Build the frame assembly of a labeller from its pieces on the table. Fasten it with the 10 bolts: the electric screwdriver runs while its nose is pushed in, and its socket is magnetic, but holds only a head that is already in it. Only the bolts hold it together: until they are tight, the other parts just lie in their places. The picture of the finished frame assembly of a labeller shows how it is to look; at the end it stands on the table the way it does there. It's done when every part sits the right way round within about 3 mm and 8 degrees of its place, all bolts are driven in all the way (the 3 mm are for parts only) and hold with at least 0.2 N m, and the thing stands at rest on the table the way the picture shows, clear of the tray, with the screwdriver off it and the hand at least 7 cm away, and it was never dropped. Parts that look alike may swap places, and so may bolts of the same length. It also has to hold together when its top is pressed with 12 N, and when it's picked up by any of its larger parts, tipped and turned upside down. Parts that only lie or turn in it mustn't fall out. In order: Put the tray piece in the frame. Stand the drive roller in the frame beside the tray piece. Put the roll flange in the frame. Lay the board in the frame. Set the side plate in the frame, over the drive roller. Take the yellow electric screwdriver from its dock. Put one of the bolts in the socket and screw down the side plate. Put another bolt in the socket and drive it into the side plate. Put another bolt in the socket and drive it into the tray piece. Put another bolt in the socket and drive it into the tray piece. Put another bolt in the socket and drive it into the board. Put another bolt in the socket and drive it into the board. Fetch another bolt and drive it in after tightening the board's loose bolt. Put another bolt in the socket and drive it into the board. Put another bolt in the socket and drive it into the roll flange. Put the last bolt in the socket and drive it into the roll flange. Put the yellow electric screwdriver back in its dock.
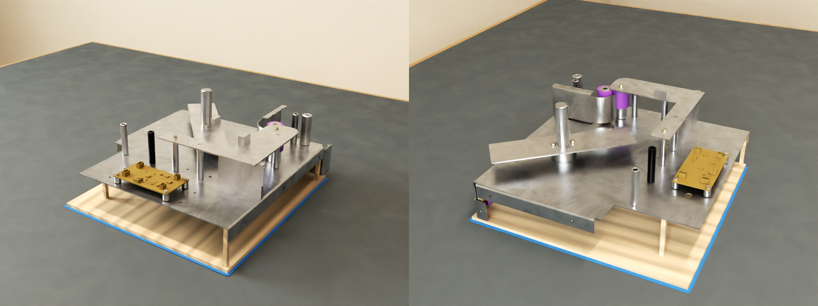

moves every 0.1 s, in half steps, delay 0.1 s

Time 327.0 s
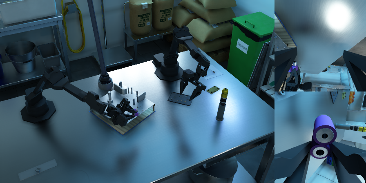C539 R493793558574556536548417530023 L566776578452578460565502424066

L625498590501494469500
L622496595503494469500
L617496602505494471500
L611496607507494472500
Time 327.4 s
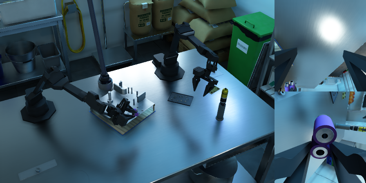C539 R493793558574556536548417530023 L586780591465586462567495426066

L605498614509496472500
L598498621510498474500
L591500627512498474500
L585504628512496476500
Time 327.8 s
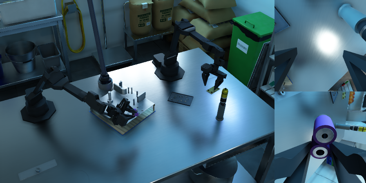C539 R493793558574556536548417530023 L603784609478592469567491426066

L578512627514496477500
L572524624514496477500
L565534623515498479500
L557544620515498479500
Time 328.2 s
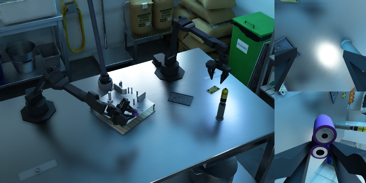C539 R493793558574556536548417530023 L616790629488597478567492427066

L550550617515498481500
L539556613514498485500
L530554604514500487500
L519542588510500490500
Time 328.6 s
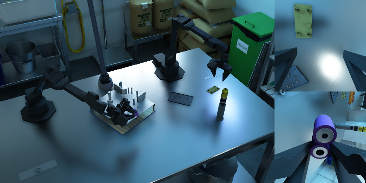C539 R493793558574556536548417530023 L623801648495599488567494426066

L511526567509502490500
L507510543
L506500525
L506492509499500494500
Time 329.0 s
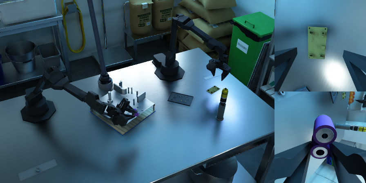C539 R493793558574556536548417530023 L625808658497600494567498425066

L504488499
hold
L503486495
hold
hold
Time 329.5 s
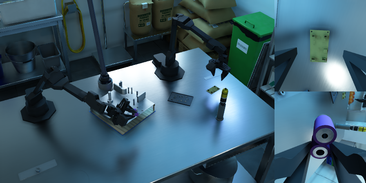C539 R493793558574556537548417530023 L625808659497600494567498425066

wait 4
R502466500
R502470500499500494500
R502474500
R502478502501500496500
R502484502
R502488502502500498500
R502490502
hold
R503482504
R503470508495498497500
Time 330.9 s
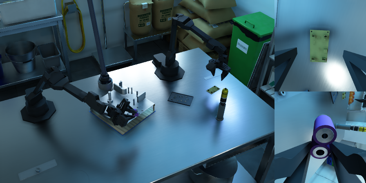C539 R493794558574556537548417530023 L625808659497600494567498425066

R505454517491494495500
R506430537487486494500
R508408561481478493500
R508398592475468496500
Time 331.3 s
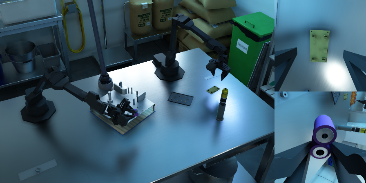C539 R493794561572559538549419533023 L625808659497600494567498425066

R505396615469462499500
R501402636464456502500
R496422645459452507500
R490452644455450512500
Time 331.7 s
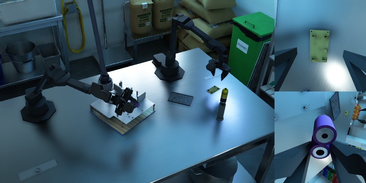C539 R494788577560568543544428553023 L625808659497600494567498425066

R485476637452450514500 L504486497497500496500
R477484630450450515500
R472486622448452515500
R468484619443452514500
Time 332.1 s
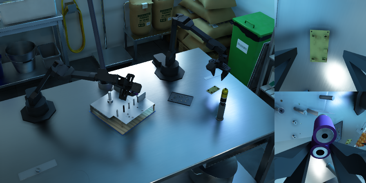C539 R491787599540583538532449580023 L625808659497600494567498425066

R463478616441454512500
R456468613440458506500
R454462601441462502500
R461460580447470497500
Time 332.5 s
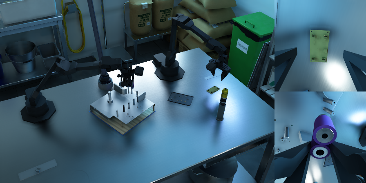C539 R485788618524595518513479597023 L625808659497600494567498425066

R469456554456476493500
R481456530470486491500
R490462512482492491500
R496468499
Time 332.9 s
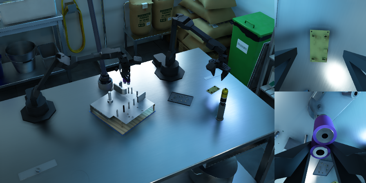C539 R480789628521598499499502600023 L625808659497600494567498425066

R501470494499500492500
hold
hold
hold
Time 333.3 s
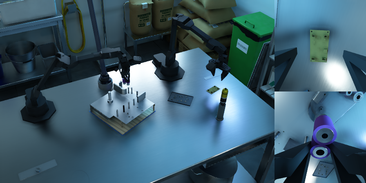C539 R480790628521598496499504600023 L625808659497600494567498425066

R502462498
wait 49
R502468500
R502470500
R502472500
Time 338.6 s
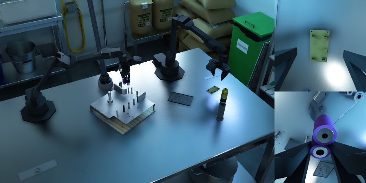C539 R480790628521598496499504600023 L625808659497600494567498425066

R500474498
R500478498502502489500
R502478498
R502472498502502489500
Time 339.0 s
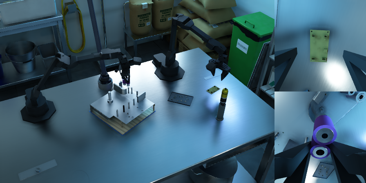C539 R480793628521598496499504600023 L625808659497600494567498425066

R502464498
R502464498
R502464498
R502462498501500492500
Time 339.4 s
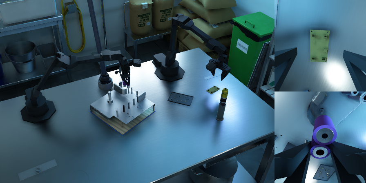C539 R480795628521598496499504600023 L625808659497600494567498425066

R500462498
hold
R502462498
R502470500501500494500
R504474499
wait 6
R504476499
R504482499
R504488499
R504504499499500496500
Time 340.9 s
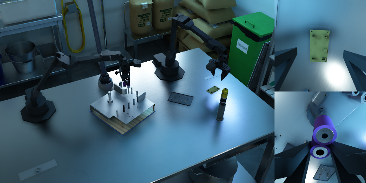C539 R480796628521598497499504600023 L625808659497600494567498425066

R504516497500500498500
R504522497
R504526497
R504522497500500498500
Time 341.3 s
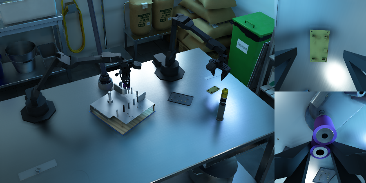C539 R480800628521598496498504600023 L625808659497600494567498425066

R504516497
R504510497
R504506497
R504504499
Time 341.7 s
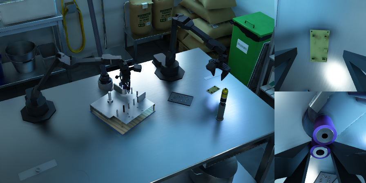C539 R480804628520598496498504600023 L625808659497600494567498425066

R502506500
R502506500
R502504500
R502502498
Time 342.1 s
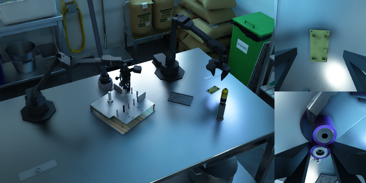C539 R480806628520598496499504600023 L625808659497600494567498425066

R502502498
R500502498500498500500
R500502498
R500504498
R500502498500500500500
R502492498500500498500
R502482498499500496500
R504480497
hold
R504480497501500496500
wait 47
R504476499
R506472499501500494514
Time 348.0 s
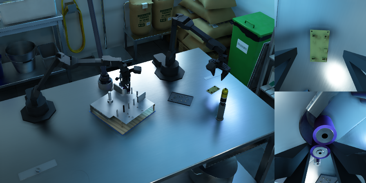C539 R480807628521598496499504600023 L625808659497600494567498425066

R506470499501500494504
hold
R506458501501500492500
R506442501500500490500
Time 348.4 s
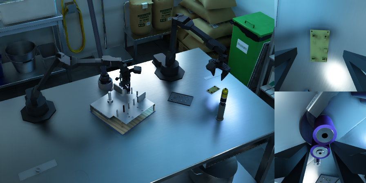C539 R480807628521598496499504600027 L625808659497600494567498425066

R504430501502500487500
R502422502
R500412502
R498404500502500487510
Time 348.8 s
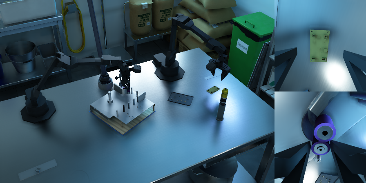C539 R480804628521598496499504600027 L625808659497600494567498425066

R496402489502504489500
R494402475503508491534
R493408448503514493500
R495416422503520495500
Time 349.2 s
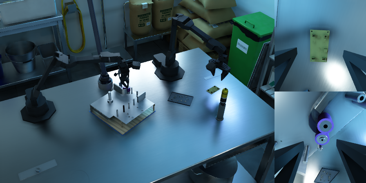C539 R478797626520598496501504600055 L625808659497600494567498425066

R496440393504528499500
R494472369505532505500
R488490356505536507500
R482498349505538507500
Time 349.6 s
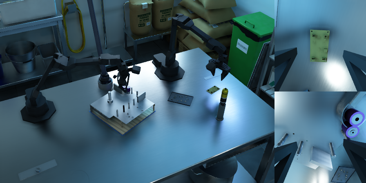C539 R477794608514599495516503599066 L625808659497600494567498425066

R474500348504540510500
R467504351506538509500
R459504357506538511500
R454500360508538509500
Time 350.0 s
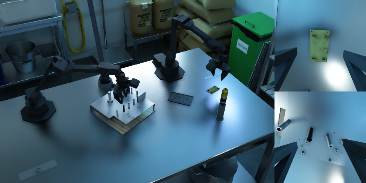C539 R472796584507600495537502593066 L625808659497600494567498425066

R444500363508540511500
R438496364508538509500
R431498368508538509500
R427498370508538509500
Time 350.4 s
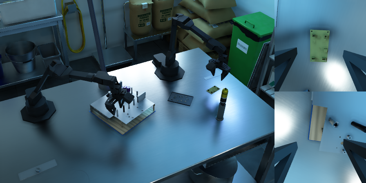C539 R463797562500600498555502583066 L625808659497600494567498425066

R422498373508540509500
R418496376510540509500
R413494381510540509500
R407494384509540507500
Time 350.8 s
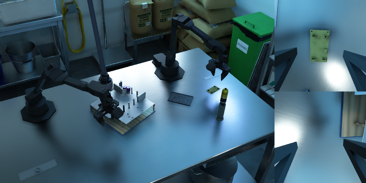C539 R450799542494600504572502569066 L625808659497600494567498425066

R404490389509540505500
R399490393509540505500
R394490400511540506500
R389490405511540506500
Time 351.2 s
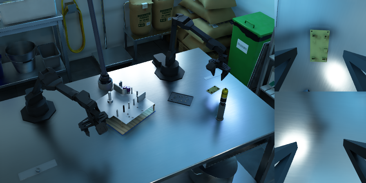C539 R434800525491599511585502552066 L625808659497600494567498425066

R385488410511540504500
R380488415509540505500
R377488421511542504500
R374488426511542504500
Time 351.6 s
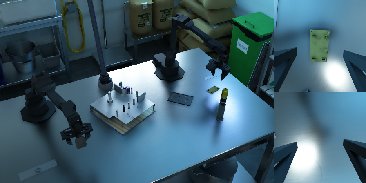C539 R415800511490597520595503532066 L625808659497600494567498425066

R371488433511542502500
R368486439511540502500
R365486446511540502500
R362488452513540502500
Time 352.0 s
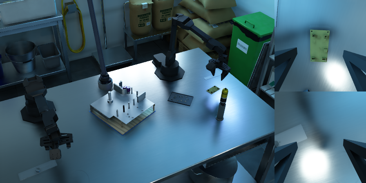C539 R394800502493595530599504510066 L625808659497600494567498425066

R365488460510540500500
R368486466510540500500
R384484475508534499500
R406486482508528499500
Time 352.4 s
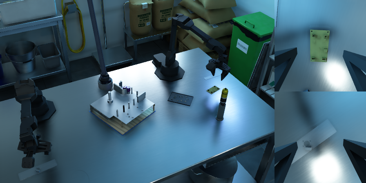C539 R372800496499593538599506489066 L625808659497600494567498425066

R437486488504518499500
R462486492502512500500
R485484496498506498500
R498478498494502499500
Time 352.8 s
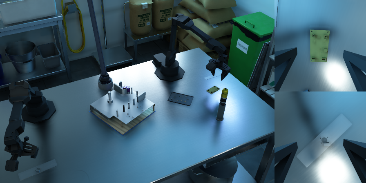C539 R363800495502591541598507481066 L625808659497600494567498425066

R502476500
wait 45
R505484495
R506502487496498499500
R509522480496498499464
R512544474
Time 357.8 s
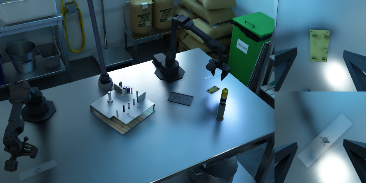C539 R364800495502591541598506480064 L625808659497600494567498425066

R515558471494498499500
R519564468
R519562470494496499500
R518552473
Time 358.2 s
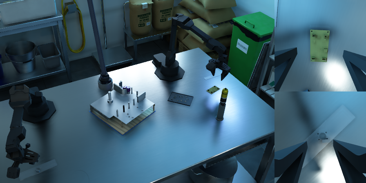C539 R365811491502591541598506481030 L625808659497600494567498425066

R513536480
R509520484
R506502487
R504482489492500499500
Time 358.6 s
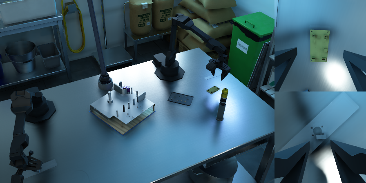C539 R367819489502591541598506482030 L625808659497600494567498425066

R503474493
R503472493
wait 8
R503472493494500499503
R503472495
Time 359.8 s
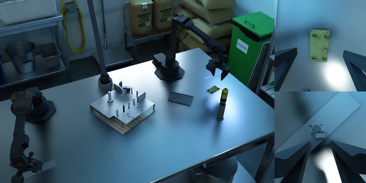C539 R367819489501591541598506482032 L625808659497600494567498425066

R506474497491498497496
R506482501
R509494505
R509496505
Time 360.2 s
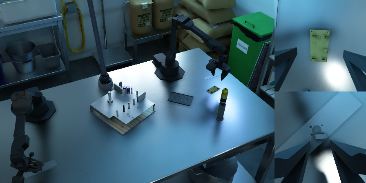C539 R367822490501591541598507482028 L625808659497600494567498425066

R509496505489498498500
R507490503
R506482499
R504476497
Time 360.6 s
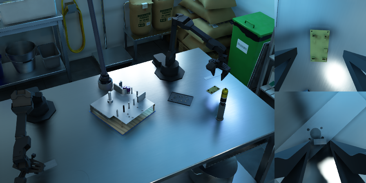C539 R368826492501591541598506483028 L625808659497600494567498425066

hold
R503472493
R503476491494500499472
R503476491
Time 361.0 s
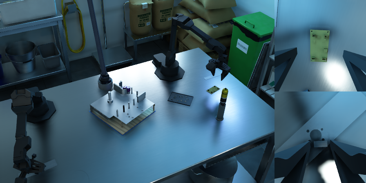C539 R368827492501591540598506483025 L625808659497600494567497425066

hold
R503476491
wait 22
R503470491
R504454487491500497500
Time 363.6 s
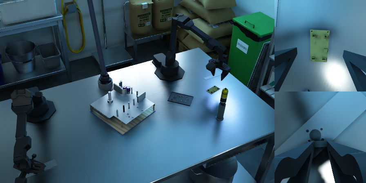C539 R368827492501591540598506483017 L625808659497600494567497425066

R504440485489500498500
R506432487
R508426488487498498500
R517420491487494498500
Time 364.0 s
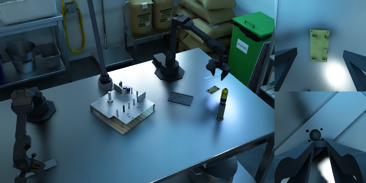C539 R368824492501591541598506483017 L625808659497600494567497425066

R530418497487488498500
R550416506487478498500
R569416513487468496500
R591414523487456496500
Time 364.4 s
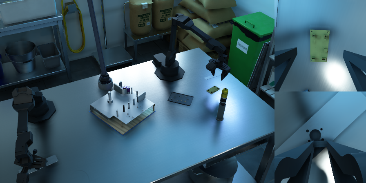C539 R373818493498592540599506491017 L625808659497600494567497425066

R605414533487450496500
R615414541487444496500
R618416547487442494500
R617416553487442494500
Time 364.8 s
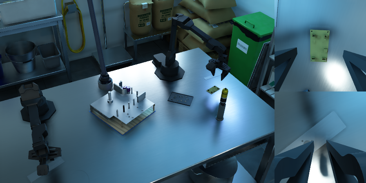C539 R389812500488592536598505521013 L625808659497600494567497425066

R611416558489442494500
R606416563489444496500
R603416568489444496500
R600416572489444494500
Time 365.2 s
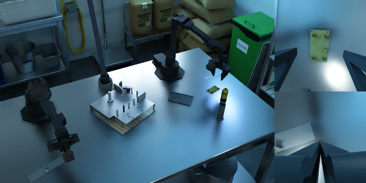C539 R406805510477593530586505550000 L625808659497600494567497425066

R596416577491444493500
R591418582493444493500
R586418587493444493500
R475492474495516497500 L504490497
